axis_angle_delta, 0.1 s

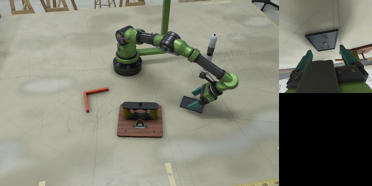R 346 288 794, -31 -54 -78, 87 -50 1, 93. Camera 1078 -95 1652, -69 11 -72, 15 99 0

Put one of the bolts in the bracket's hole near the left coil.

position: -0.7 -0.3 1.0; rotation: -0.44 0.07 0.89 10.1; gripper: 5.3
